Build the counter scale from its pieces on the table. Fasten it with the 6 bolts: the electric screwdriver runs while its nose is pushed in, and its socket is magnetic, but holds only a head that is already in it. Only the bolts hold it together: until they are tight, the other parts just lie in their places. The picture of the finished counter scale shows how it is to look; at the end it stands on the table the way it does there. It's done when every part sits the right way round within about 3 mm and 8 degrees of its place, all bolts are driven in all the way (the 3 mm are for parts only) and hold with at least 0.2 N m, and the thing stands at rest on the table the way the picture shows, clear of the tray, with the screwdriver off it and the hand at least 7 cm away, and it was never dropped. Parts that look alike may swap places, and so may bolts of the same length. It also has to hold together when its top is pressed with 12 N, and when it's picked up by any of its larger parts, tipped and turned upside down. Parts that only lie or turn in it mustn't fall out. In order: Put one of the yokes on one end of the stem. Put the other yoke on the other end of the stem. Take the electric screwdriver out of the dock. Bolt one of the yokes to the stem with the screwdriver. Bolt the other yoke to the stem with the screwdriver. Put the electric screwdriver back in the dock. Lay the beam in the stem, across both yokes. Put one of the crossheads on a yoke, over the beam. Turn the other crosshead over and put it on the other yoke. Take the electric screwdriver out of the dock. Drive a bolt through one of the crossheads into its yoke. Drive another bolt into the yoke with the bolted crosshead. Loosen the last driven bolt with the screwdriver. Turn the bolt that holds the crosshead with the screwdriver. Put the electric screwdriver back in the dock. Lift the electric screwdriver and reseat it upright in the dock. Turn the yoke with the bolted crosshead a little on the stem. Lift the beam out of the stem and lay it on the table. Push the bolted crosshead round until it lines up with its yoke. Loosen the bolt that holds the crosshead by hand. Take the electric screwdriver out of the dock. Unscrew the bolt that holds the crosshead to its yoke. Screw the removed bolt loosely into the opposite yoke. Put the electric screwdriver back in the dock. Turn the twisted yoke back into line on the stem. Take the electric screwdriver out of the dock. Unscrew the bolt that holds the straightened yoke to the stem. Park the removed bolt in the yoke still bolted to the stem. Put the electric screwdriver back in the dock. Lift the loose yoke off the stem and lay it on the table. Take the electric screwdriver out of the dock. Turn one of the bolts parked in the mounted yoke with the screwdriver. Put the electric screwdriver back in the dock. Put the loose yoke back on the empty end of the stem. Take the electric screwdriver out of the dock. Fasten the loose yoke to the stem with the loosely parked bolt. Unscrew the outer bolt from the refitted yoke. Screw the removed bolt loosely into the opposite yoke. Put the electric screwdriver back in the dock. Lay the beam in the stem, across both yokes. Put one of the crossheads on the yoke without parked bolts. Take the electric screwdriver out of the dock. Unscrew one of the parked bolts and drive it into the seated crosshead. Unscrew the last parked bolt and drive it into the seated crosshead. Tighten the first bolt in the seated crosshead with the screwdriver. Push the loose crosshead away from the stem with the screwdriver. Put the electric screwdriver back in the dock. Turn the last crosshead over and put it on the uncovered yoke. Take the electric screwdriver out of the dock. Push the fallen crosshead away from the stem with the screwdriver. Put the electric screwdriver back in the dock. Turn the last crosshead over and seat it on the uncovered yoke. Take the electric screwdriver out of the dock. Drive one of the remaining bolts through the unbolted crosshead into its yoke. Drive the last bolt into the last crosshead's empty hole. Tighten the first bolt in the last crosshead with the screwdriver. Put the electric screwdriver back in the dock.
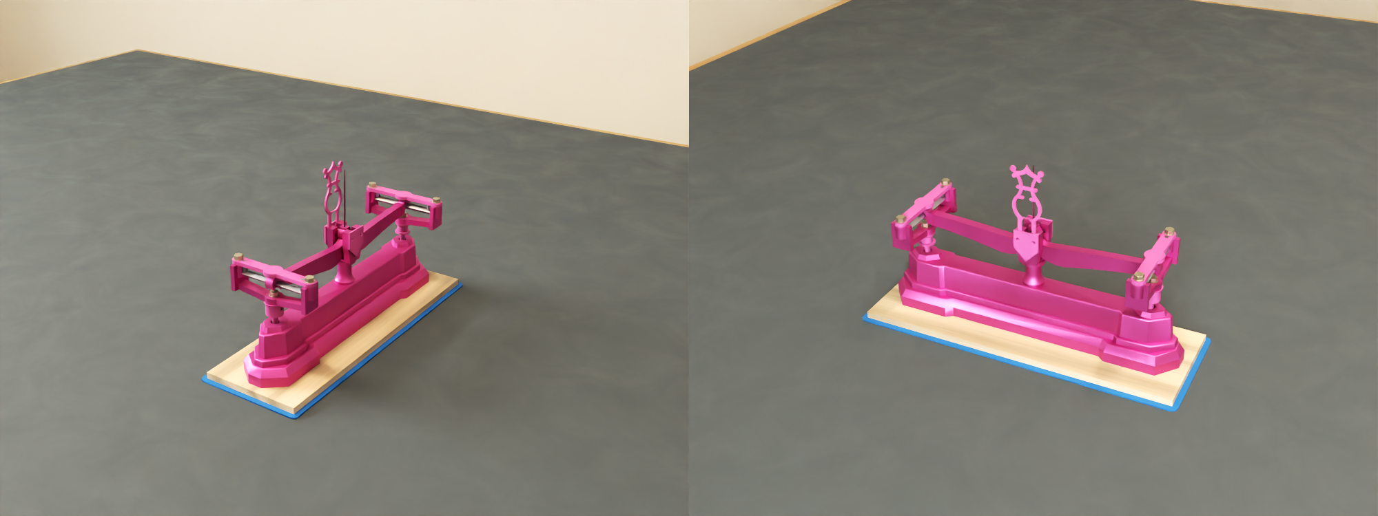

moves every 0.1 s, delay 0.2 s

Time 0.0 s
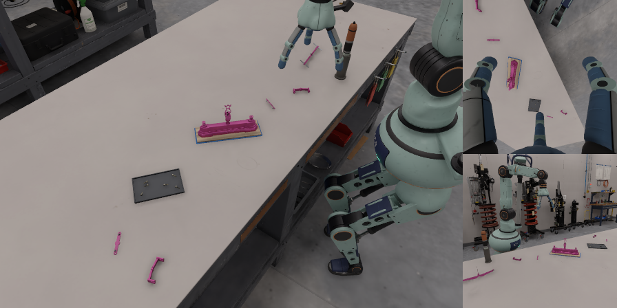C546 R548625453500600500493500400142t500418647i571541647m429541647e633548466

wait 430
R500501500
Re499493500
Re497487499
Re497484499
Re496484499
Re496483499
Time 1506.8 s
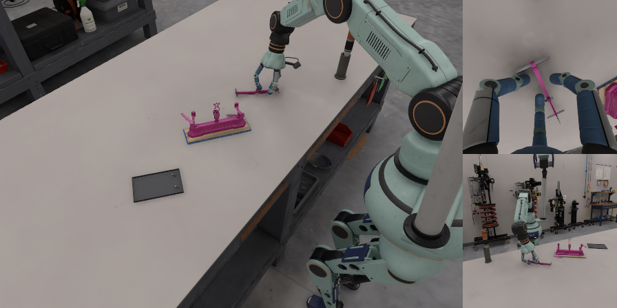C546 R531708534484596477435472430041t500470646i524514647m476514647e574601483

R501483500i506503500
R500476499t500495498i512507500m488507500
R500473499t500504498i512506500m489507500
R500472501t500498499i516509500m484509500
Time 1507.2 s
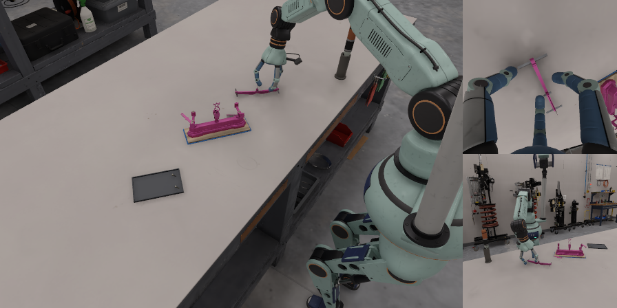C546 R532702534484596477434472430065t500447648i529517647m471517647e575596481

R500475501i512507500
R500481500t500493500i511506500m489506500
R500487500
R500493500
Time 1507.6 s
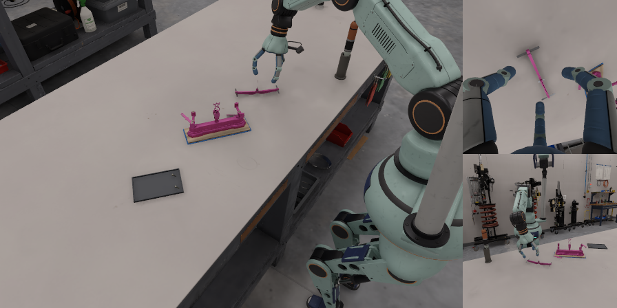C546 R532692534483596477435472430088t500446647i544525647m456526647e576591479

hold
hold
hold
hold
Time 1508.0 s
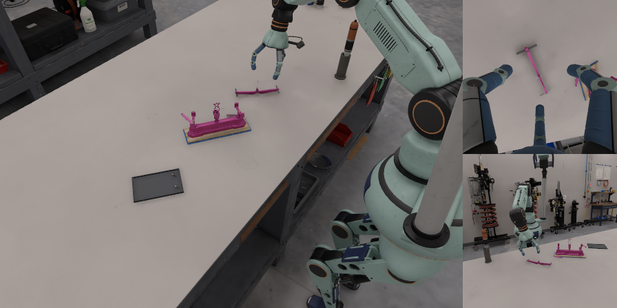C546 R532688534484596477435472430100t500442647i550529647m450529647e577589479

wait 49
R499499500500501500500t500494500i505503500m495503500
R498498497500504499500
R496497494499508497500t500493500i506504500m494503500
R493495489498514495500t500487500i511507500m489506500
R489493485498520493500t500494500i505503500m494503500
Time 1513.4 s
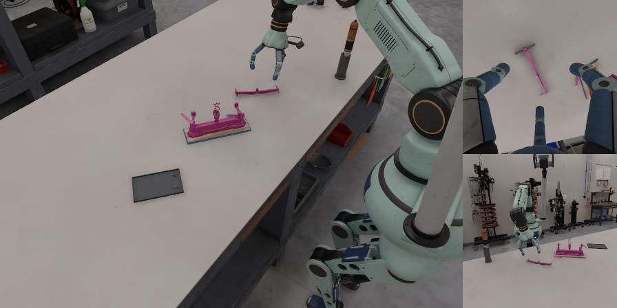C546 R531688533484596477431472433110t500437647i554531647m446531647e577589478

R487490482498526491500t500486499i512507499m487507499
R486489479498528491500t500496499i504503499m495503499
R485490478499529491500t500493500i508504500m493504500
R485491478499530491500t500496500i504502500m497502500
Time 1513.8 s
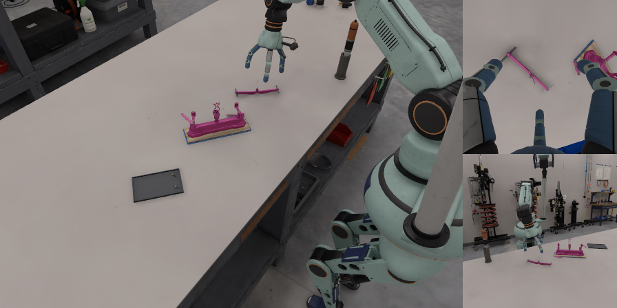C546 R525683525488597480408481466140t500422647i567539647m432539647e573582472

R485490478499530492500
R485490479500530492500
R485493478500530492500
R484494478501530493500
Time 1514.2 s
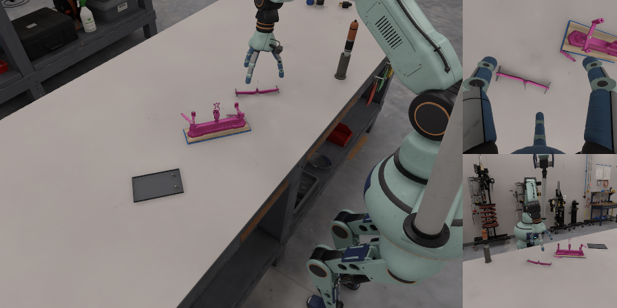C546 R519679515493598484401494511142t500418647i571541647m429541647e570576464

R484495479501530494500
R484495479501530495500
R484496478501531495500
R485496478502531495500
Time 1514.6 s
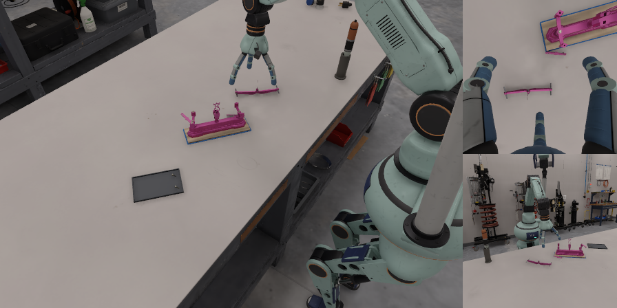C546 R512677506496599488416503554142t500418647i571541647m429541647e567572458

R485498478502531495500
R485499478502531496500
R486499478502531497500
R486499479502531498500
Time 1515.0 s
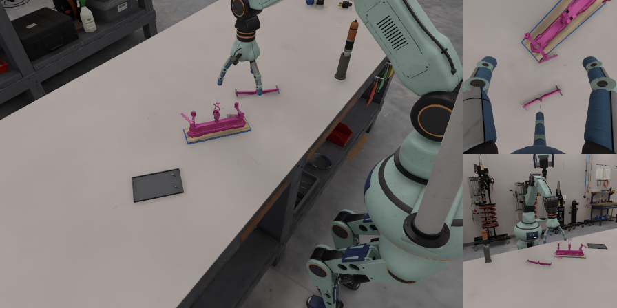C546 R507676497499600493445506583142t500418647i571541647m429541647e565570453

R485500478503531498500
R484502478503530499500
R485502480502526499500
R488501485502522500500
